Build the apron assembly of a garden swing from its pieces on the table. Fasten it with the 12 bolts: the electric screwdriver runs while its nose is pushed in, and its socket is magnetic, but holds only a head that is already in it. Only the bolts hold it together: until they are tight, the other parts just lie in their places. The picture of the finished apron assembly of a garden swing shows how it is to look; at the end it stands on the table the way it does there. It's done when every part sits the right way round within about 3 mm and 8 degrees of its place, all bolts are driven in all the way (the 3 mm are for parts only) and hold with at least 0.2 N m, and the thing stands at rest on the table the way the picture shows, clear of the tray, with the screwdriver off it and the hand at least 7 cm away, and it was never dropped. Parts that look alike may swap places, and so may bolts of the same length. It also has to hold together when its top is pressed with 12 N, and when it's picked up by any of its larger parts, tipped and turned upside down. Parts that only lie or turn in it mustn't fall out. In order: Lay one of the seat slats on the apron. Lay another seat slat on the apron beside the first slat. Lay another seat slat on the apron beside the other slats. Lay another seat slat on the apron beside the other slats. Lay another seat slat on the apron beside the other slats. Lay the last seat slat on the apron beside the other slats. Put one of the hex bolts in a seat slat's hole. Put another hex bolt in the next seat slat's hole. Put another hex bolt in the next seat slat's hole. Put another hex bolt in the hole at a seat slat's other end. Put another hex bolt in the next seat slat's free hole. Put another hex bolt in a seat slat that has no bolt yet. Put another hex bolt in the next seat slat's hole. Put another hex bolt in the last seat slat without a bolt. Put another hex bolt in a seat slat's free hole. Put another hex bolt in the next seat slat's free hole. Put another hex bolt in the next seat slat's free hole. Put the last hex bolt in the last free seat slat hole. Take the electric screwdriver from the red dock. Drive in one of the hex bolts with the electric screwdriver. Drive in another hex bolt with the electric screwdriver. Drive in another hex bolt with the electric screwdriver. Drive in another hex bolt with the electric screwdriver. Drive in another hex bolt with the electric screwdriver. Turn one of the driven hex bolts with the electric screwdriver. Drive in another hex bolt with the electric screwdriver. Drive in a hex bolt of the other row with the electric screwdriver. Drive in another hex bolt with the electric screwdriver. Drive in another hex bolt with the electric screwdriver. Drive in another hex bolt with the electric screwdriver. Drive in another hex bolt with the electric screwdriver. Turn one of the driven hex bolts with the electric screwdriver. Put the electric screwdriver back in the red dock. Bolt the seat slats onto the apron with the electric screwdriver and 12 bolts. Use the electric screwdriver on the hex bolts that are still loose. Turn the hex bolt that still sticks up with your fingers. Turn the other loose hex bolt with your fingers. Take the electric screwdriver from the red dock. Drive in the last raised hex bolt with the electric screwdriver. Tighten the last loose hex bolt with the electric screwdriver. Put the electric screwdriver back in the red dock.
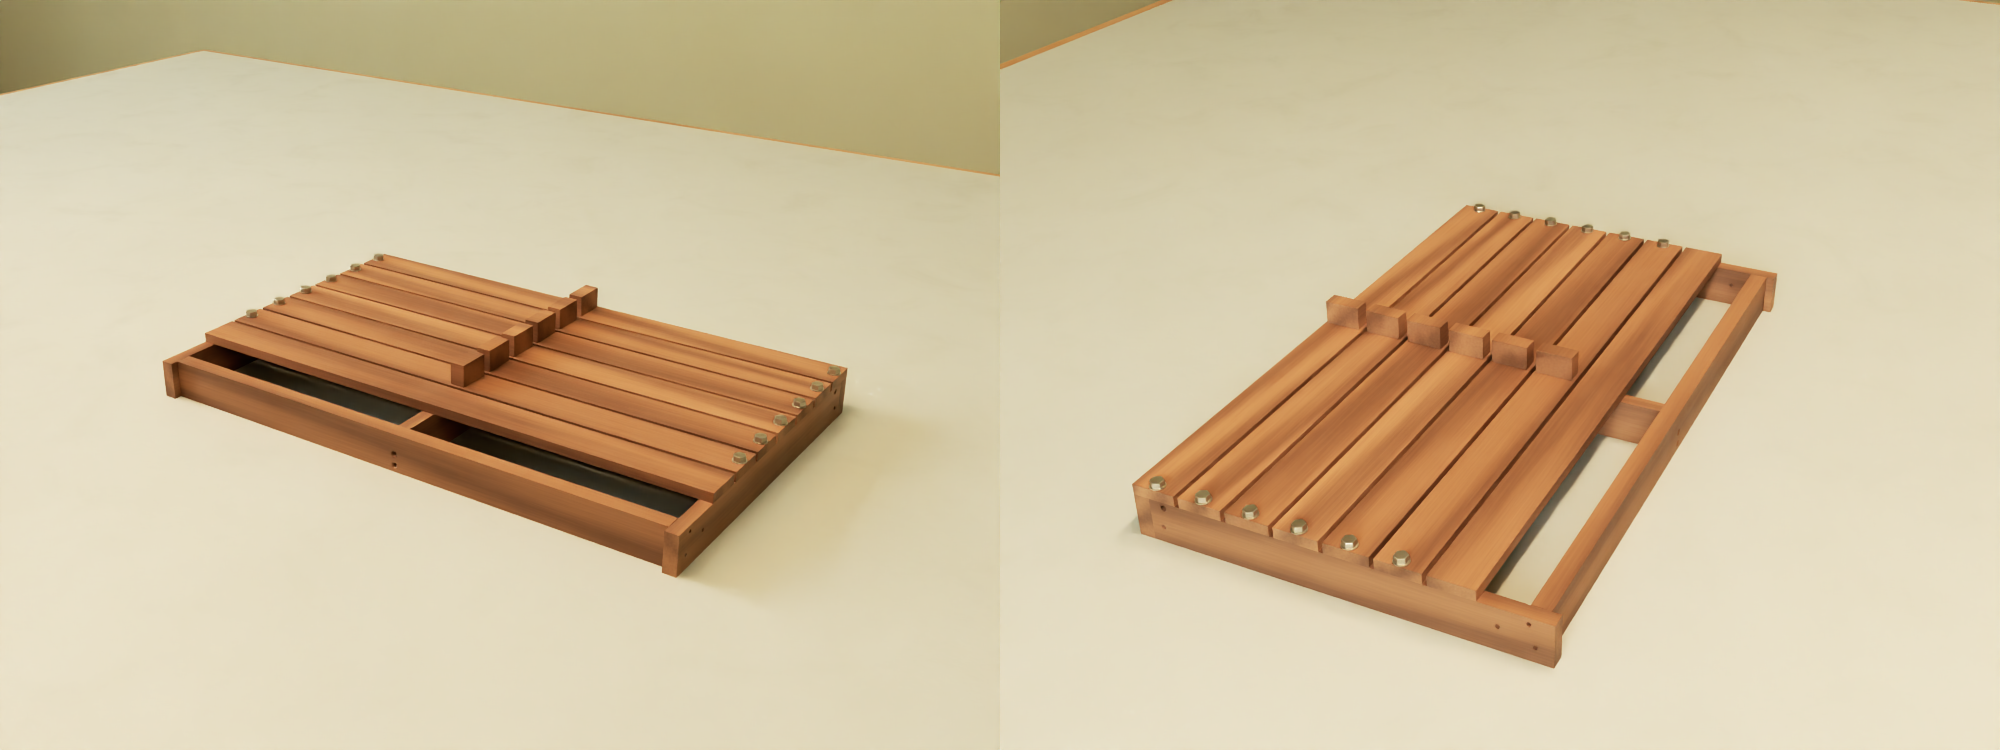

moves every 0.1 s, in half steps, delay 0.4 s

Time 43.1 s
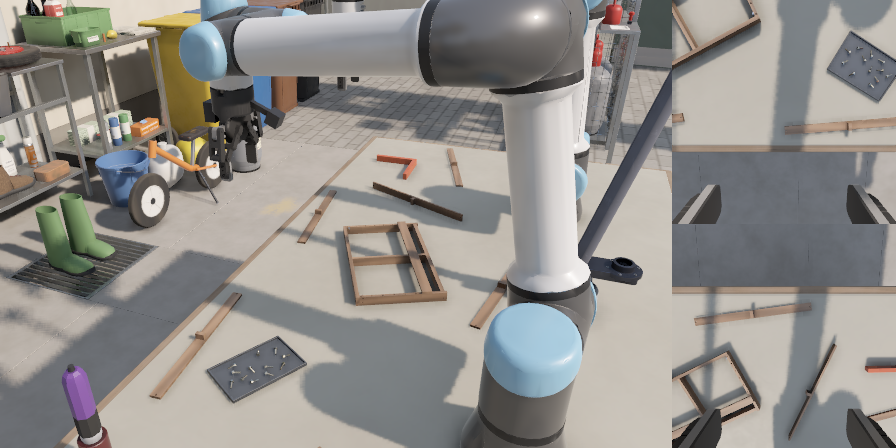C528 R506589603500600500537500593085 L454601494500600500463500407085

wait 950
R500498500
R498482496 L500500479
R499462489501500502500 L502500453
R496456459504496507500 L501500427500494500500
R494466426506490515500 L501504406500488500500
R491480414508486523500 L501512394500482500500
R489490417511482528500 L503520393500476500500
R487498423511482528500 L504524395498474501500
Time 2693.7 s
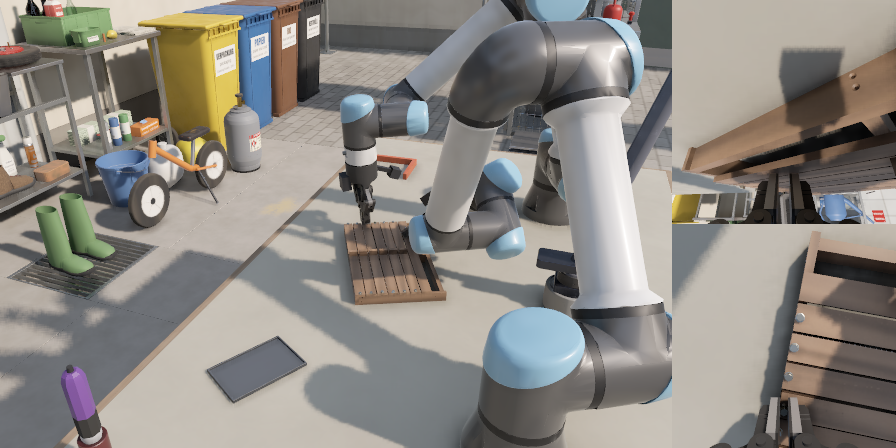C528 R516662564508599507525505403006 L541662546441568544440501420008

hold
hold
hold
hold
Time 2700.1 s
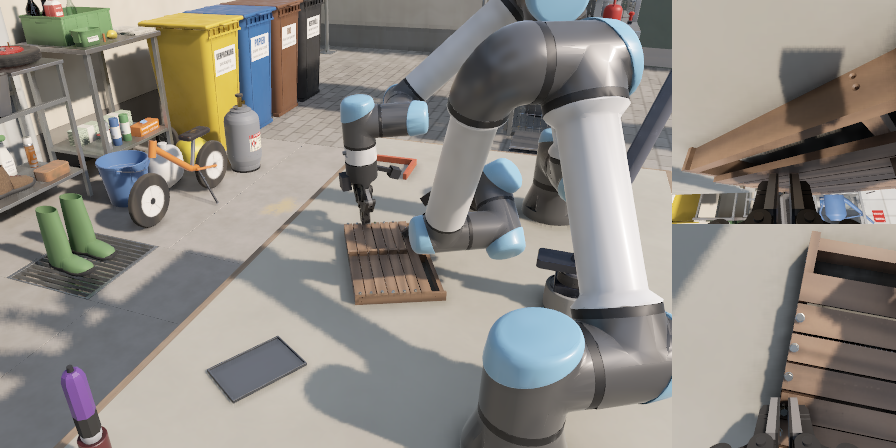C528 R516662564508599507525505403006 L541662546441568544440501420008

hold
hold
hold
hold
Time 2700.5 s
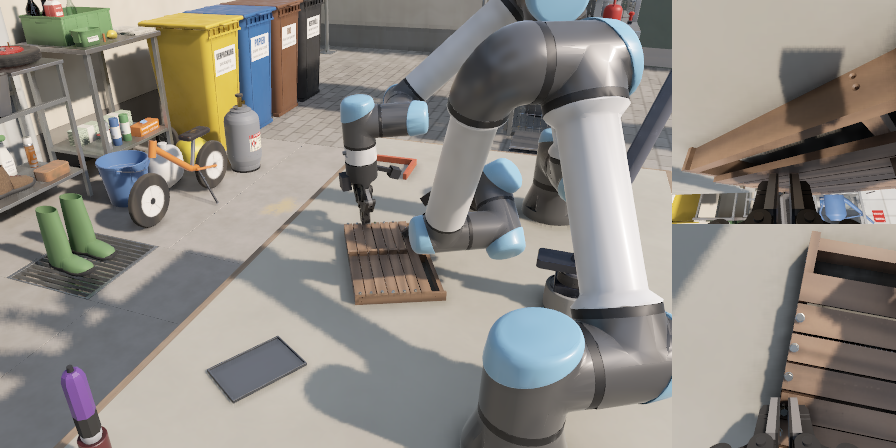C528 R516662564508599507525505403006 L541662546441568544440501420008

hold
hold
hold
hold
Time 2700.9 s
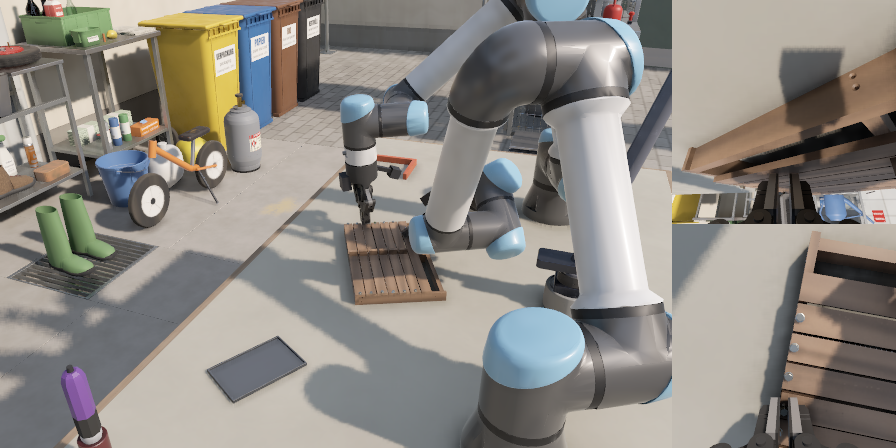C528 R516662564508599507525505403006 L541662546441568544440501420008

hold
hold
hold
hold
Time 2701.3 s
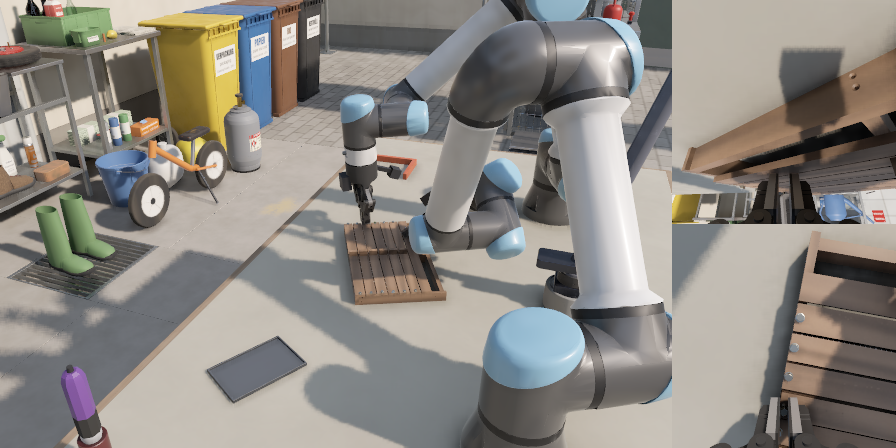C528 R516662564508599507525505403006 L541662546441568544440501420008

hold
hold
hold
hold
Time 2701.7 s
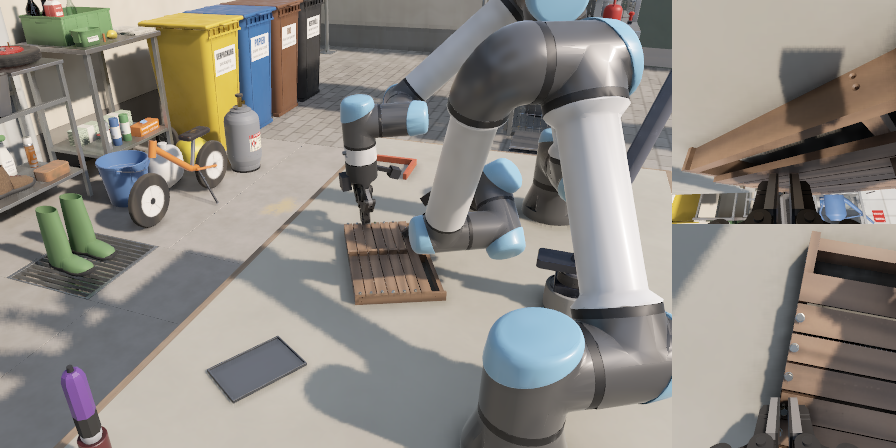C528 R516662564508599507525505403006 L541662546441568544440501420008

hold
hold
hold
hold
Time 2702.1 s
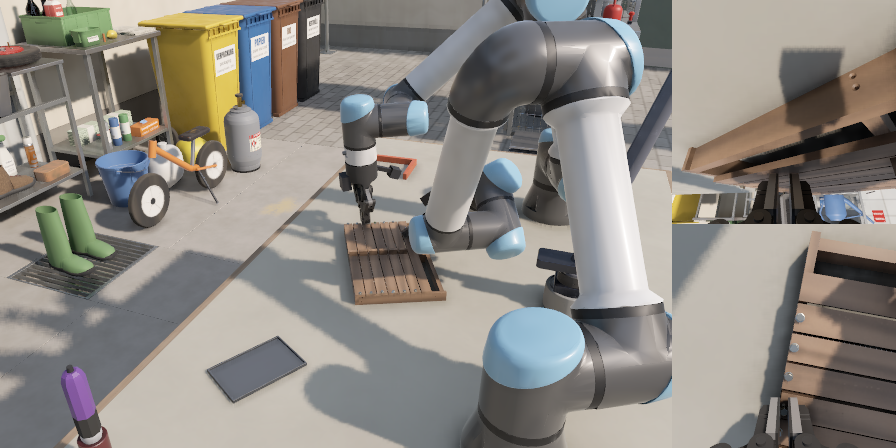C528 R516662564508599507525505403006 L541662546441568544440501420008

hold
hold
hold
hold
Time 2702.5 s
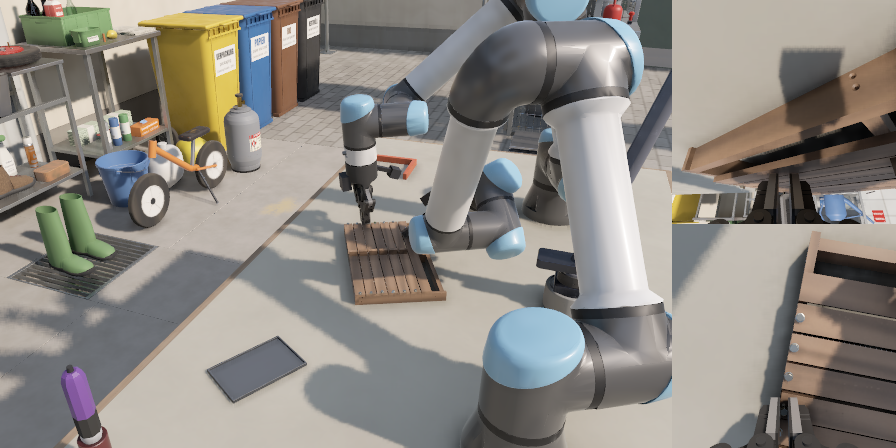C528 R516662564508599507525505403006 L541662546441568544440501420008

hold
hold
hold
hold
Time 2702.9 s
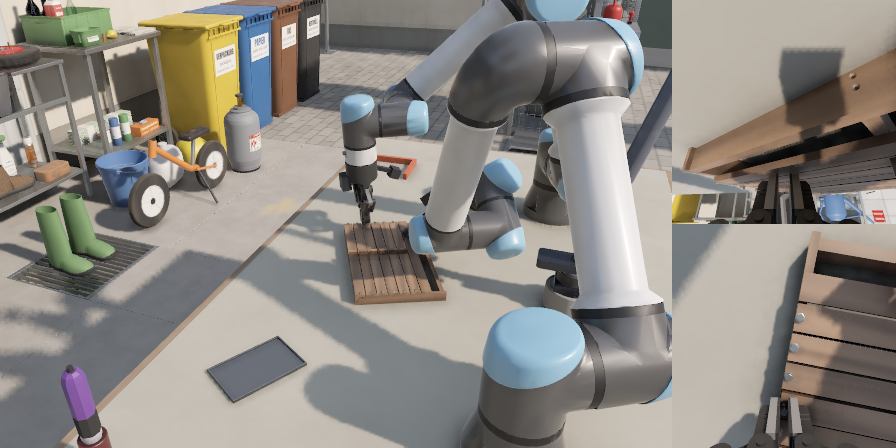C528 R516662564508599507525505403006 L541662546441568544440501420008

hold
hold
hold
hold
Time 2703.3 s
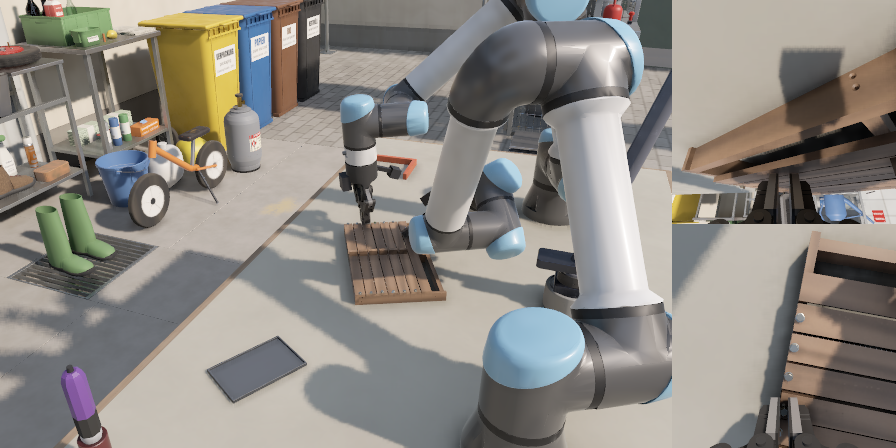C528 R516662564508599507525505403006 L541662546441568544440501420008

hold
hold
hold
hold
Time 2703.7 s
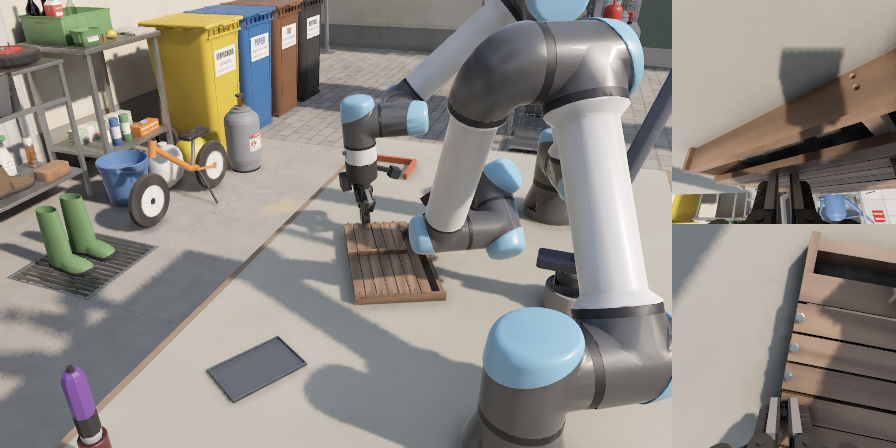C528 R516662564508599507525505403006 L541662546441568544440501420008

hold
hold
hold
hold
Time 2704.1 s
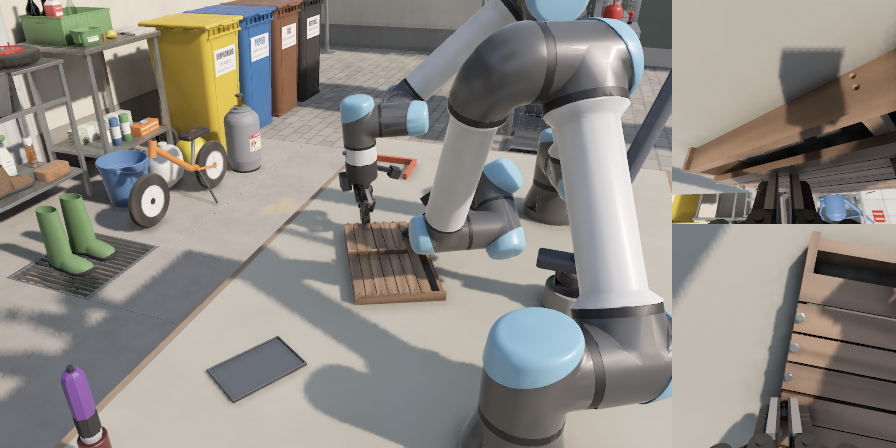C528 R516662564508599507525505403006 L541662546441568544440501420008

hold
hold
hold
hold
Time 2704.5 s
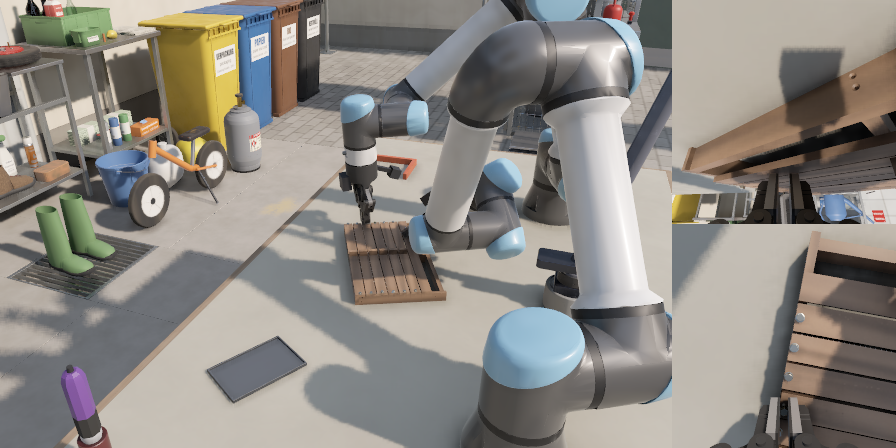C528 R516662564508599507525505403006 L541662546441568544440501420008

hold
hold
hold
hold
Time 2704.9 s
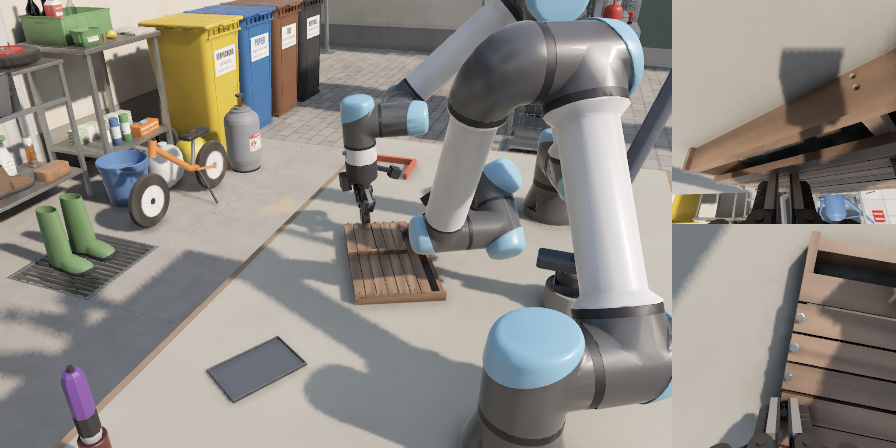C528 R516662564508599507525505403006 L541662546441568544440501420008

hold
hold
hold
hold
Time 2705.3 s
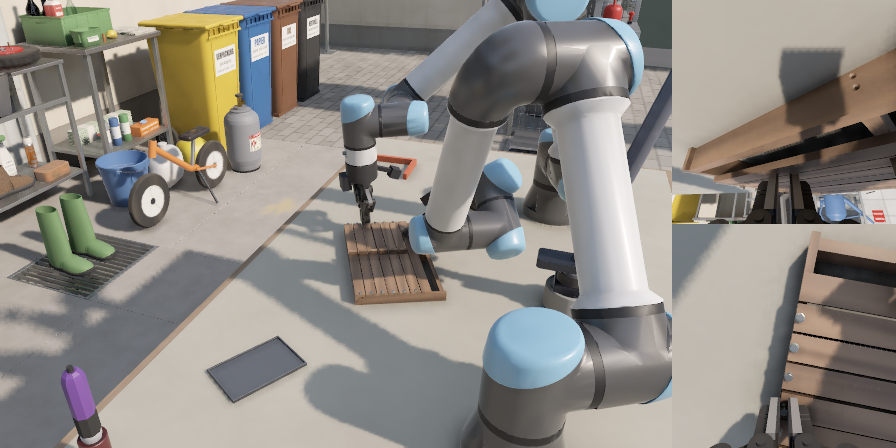C528 R516662564508599507525505403006 L541662546441568544440501420008

hold
hold
hold
hold
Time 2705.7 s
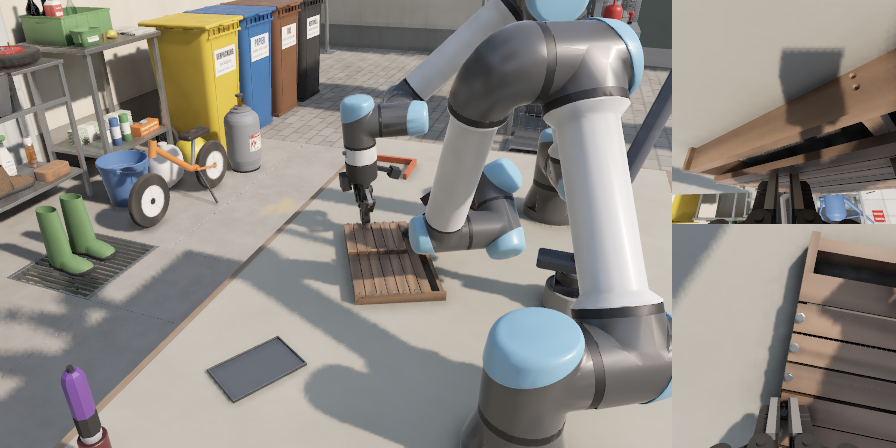C528 R516662564508599507525505403006 L541662546441568544440501420008

hold
hold
hold
hold
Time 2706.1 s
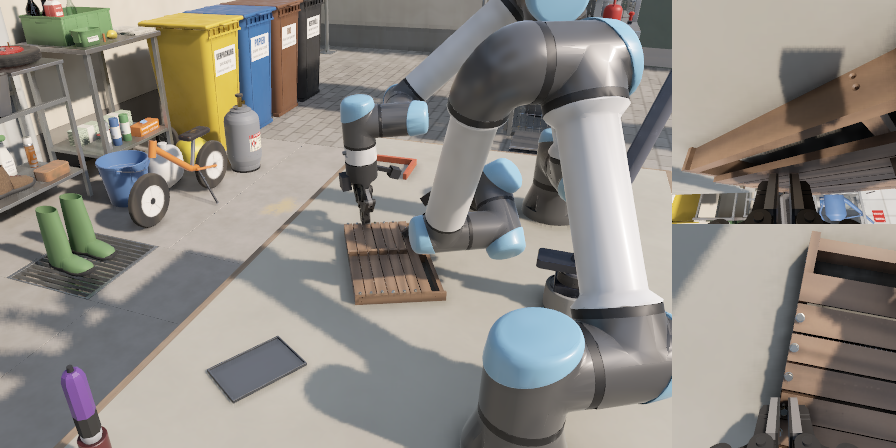C528 R516662564508599507525505403006 L541662546441568544440501420008

hold
hold
hold
hold
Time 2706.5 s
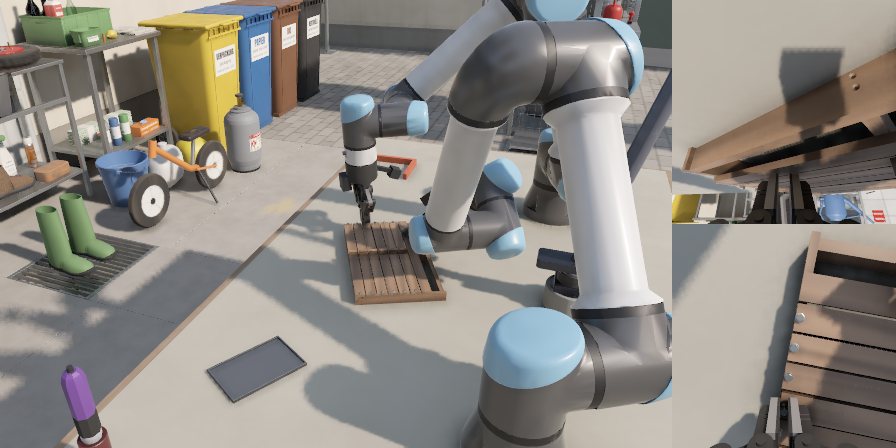C528 R516662564508599507525505403006 L541662546441568544440501420008

hold
hold
hold
hold
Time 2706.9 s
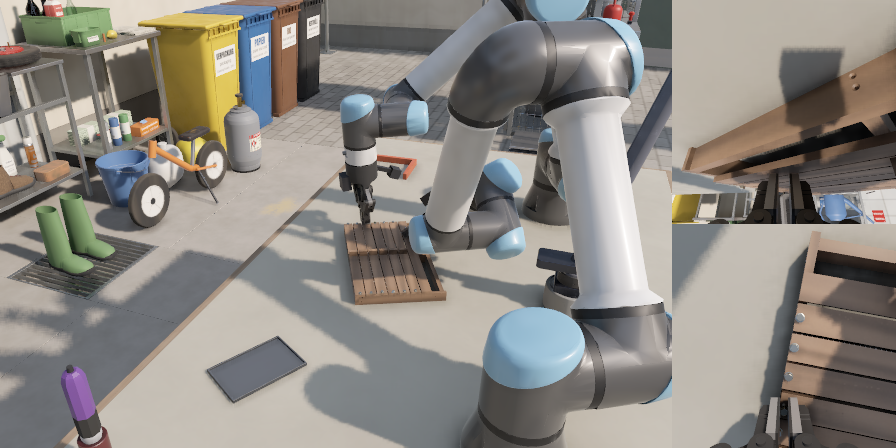C528 R516662564508599507525505403006 L541662546441568544440501420008

hold
hold
hold
hold
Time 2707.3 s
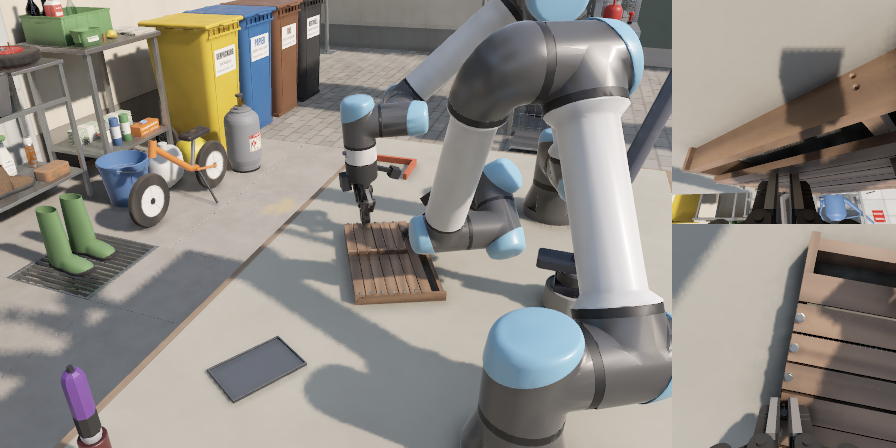C528 R516662564508599507525505403006 L541662546441568544440501420008

hold
hold
hold
hold
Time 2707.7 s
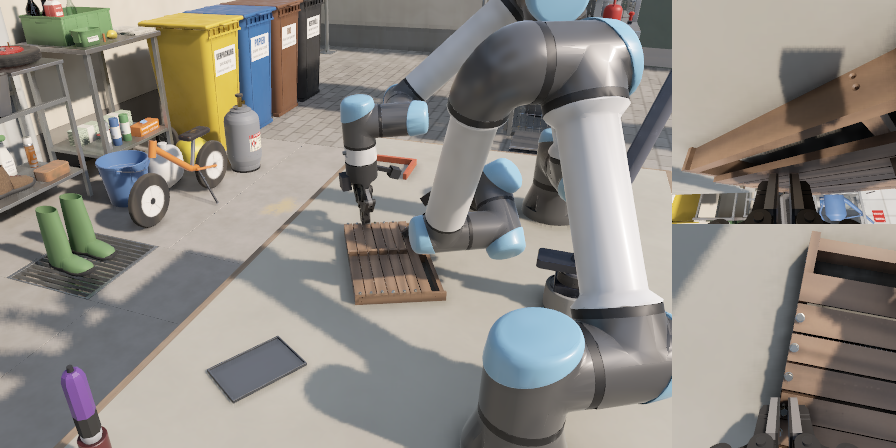C528 R516662564508599507525505403006 L541662546441568544440501420008

hold
hold
hold
hold
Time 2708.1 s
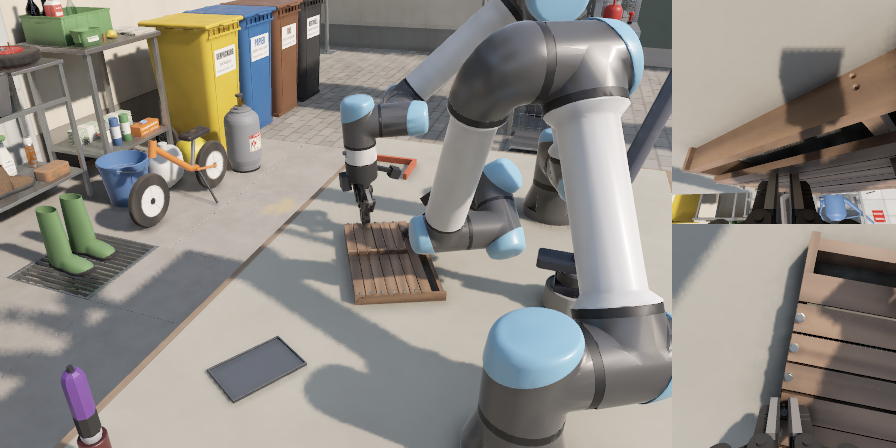C528 R516662564508599507525505403006 L541662546441568544440501420008

hold
hold
hold
hold
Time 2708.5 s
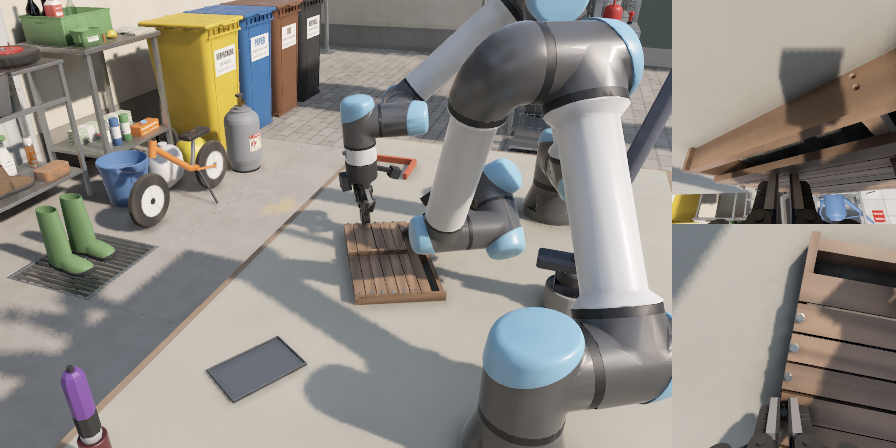C528 R516662564508599507525505403006 L541662546441568544440501420008

hold
hold
hold
hold
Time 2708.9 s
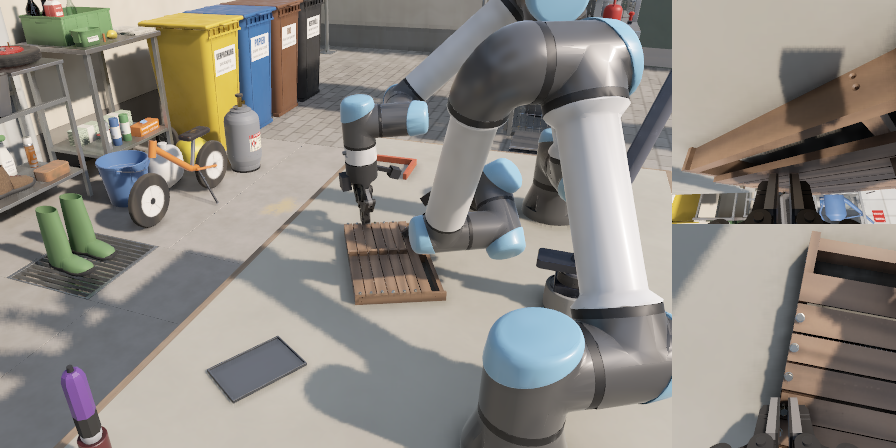C528 R516662564508599507525505403006 L541662546441568544440501420008

hold
hold
hold
hold
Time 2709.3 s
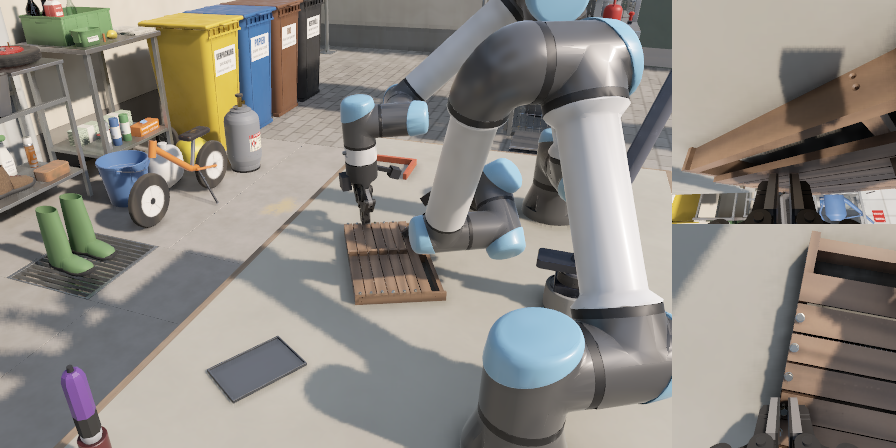C528 R516662564508599507525505403006 L541662546441568544440501420008

hold
hold
hold
hold
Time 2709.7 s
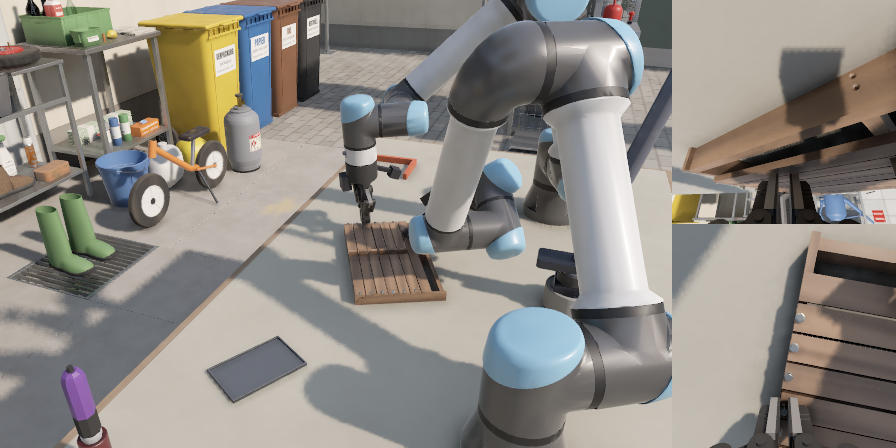C528 R516662564508599507525505403006 L541662546441568544440501420008

hold
hold
hold
hold
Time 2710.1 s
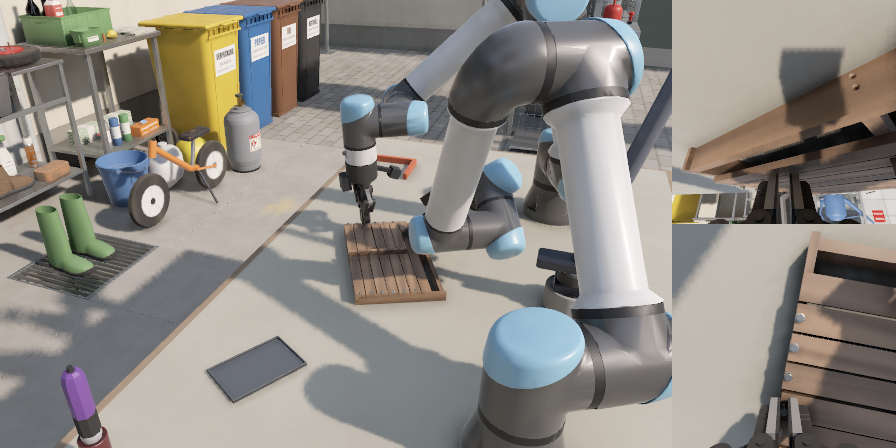C528 R516662564508599507525505403006 L541662546441568544440501420008

hold
hold
hold
hold
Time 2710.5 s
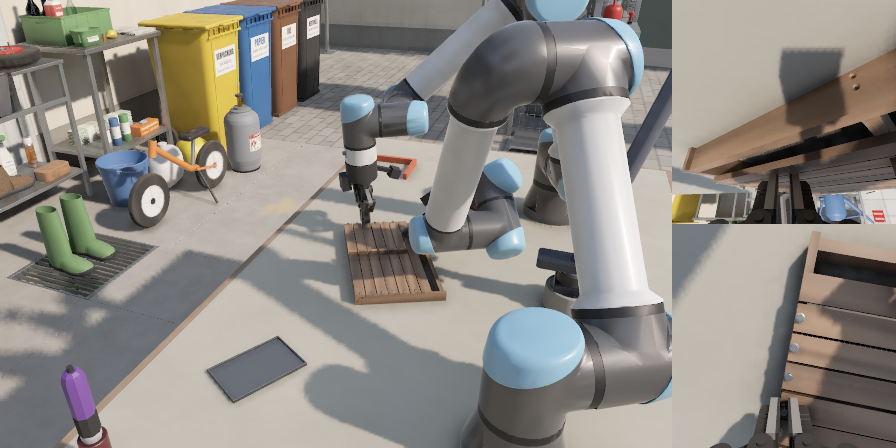C528 R516662564508599507525505403006 L541662546441568544440501420008

hold
hold
hold
hold
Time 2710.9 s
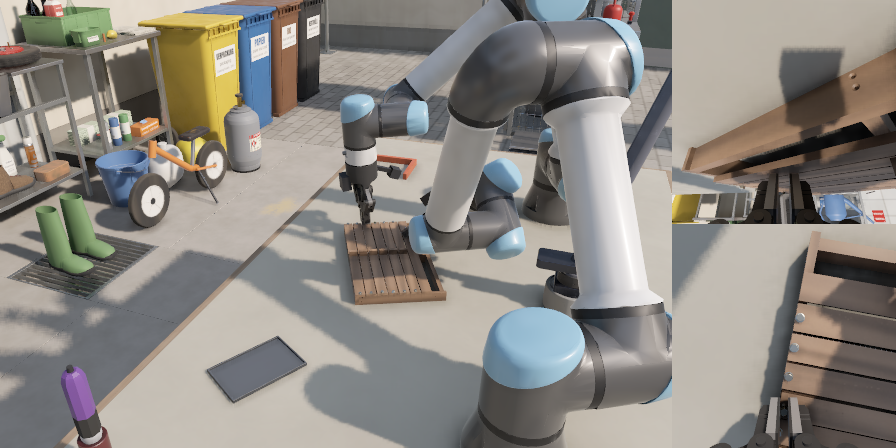C528 R516662564508599507525505403006 L541662546441568544440501420008

hold
hold
hold
hold
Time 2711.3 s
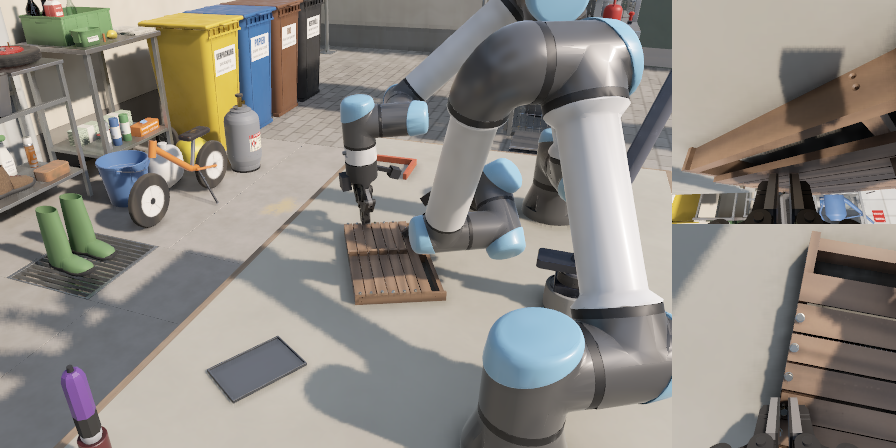C528 R516662564508599507525505403006 L541662546441568544440501420008

hold
hold
hold
hold
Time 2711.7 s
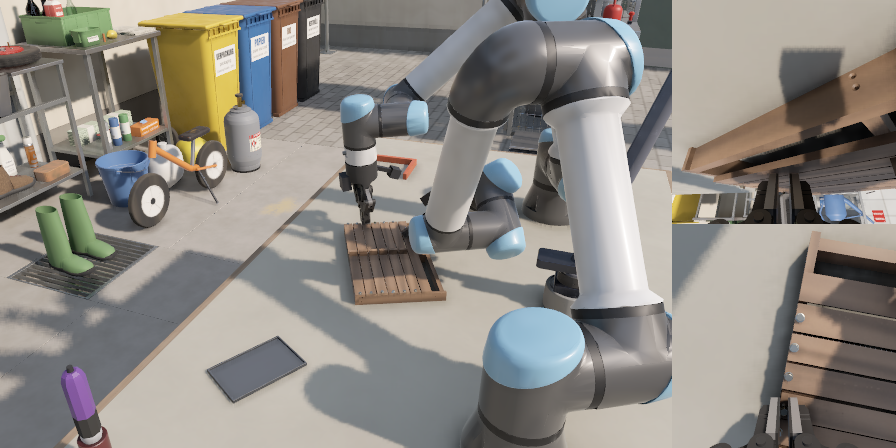C528 R516662564508599507525505403006 L541662546441568544440501420008

hold
hold
hold
hold
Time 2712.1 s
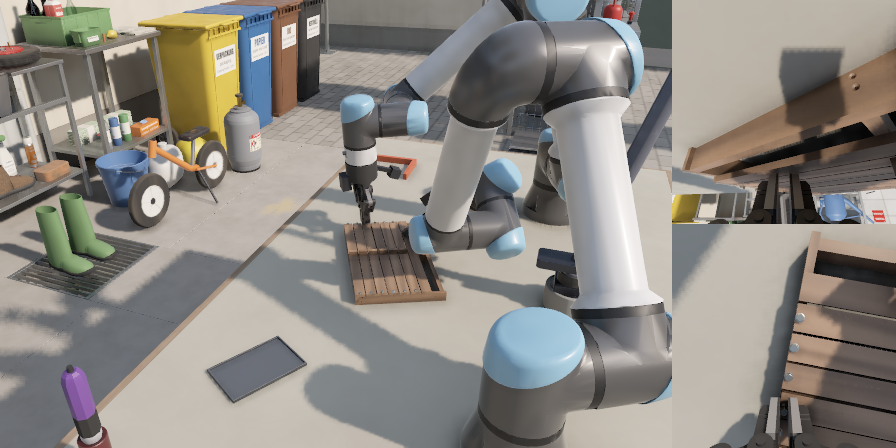C528 R516662564508599507525505403006 L541662546441568544440501420008

hold
hold
hold
hold
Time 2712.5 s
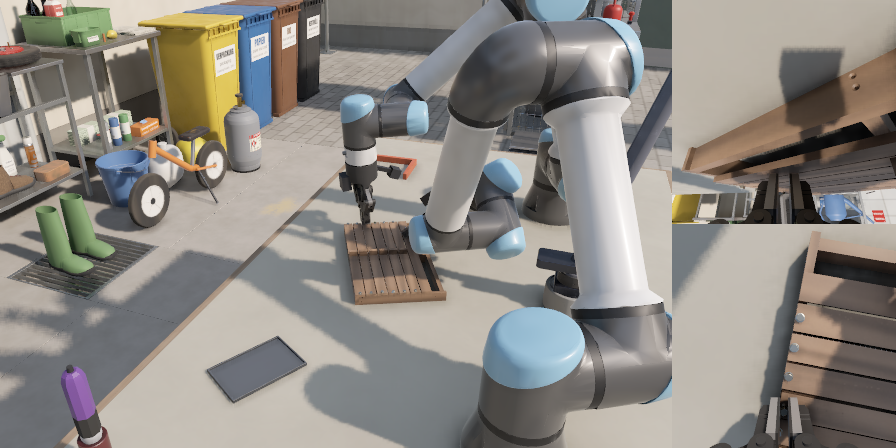C528 R516662564508599507525505403006 L541662546441568544440501420008

R502504499
hold
R502502499499500498514
R502502499499500498507
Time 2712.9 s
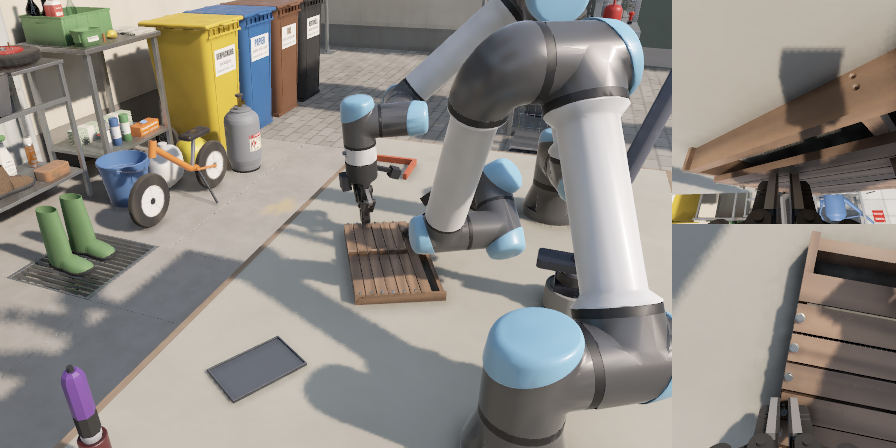C528 R516662564508599507525505403006 L541662546441568544440501420008

hold
hold
hold
R498496501
